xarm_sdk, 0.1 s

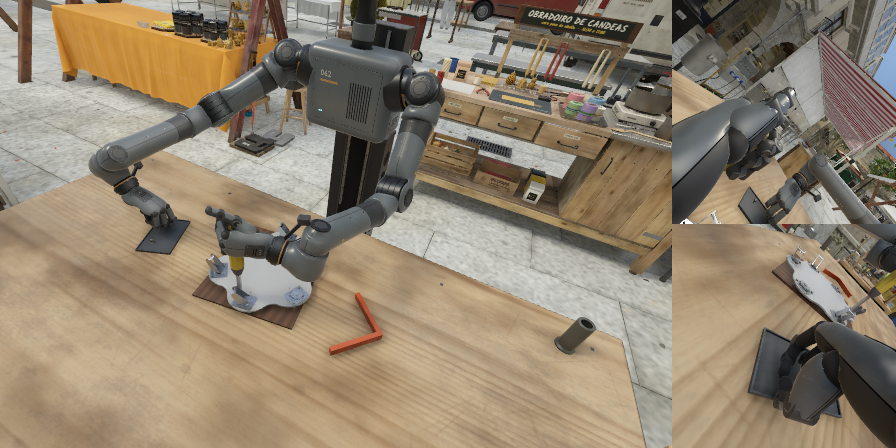R 575 -354 7, 0 2 -100, -16 99 2, 0, tips 18 38 107, 25 55 108, 6 44 67, -13 41 60. L 627 -38 230, -36 -93 11, -93 35 -12, 0, tips 69 -94 79, 24 -36 67, 6 -34 66, -12 -32 63. Camera 1036 405 690, -72 -30 -63, -46 88 11
right.set_servo_cartesian([574.8, -354.5, 7.0, 179.0, 0.4, -170.7])
right.set_gripper_position(0)
right.move_thumb(18.1, 38.1, 106.6)
right.move_index(24.7, 54.7, 107.8)
right.move_middle(5.6, 44.2, 67.0)
right.move_ring(-13.3, 41.1, 59.9)
left.set_servo_cartesian([626.9, -38.5, 230.2, -47.6, -80.6, 116.6])
left.set_gripper_position(0)
left.move_thumb(69.2, -93.7, 79.3)
left.move_index(24.0, -35.7, 67.4)
left.move_middle(5.6, -34.2, 65.9)
left.move_ring(-12.4, -31.6, 62.6)

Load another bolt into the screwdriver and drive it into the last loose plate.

right.set_servo_cartesian([575.7, -354.4, 6.2, 179.0, 0.3, -170.7])
right.move_thumb(18.1, 39.8, 106.6)
right.move_index(24.7, 53.0, 107.8)
right.move_middle(5.6, 44.2, 66.6)
right.move_ring(-13.2, 41.3, 60.0)
left.set_servo_cartesian([627.7, -37.6, 224.3, -43.8, -80.3, 112.8])
left.move_thumb(66.9, -94.7, 78.9)
left.move_index(24.0, -36.9, 62.8)
left.move_middle(5.6, -37.5, 59.4)
left.move_ring(-12.4, -35.0, 57.1)
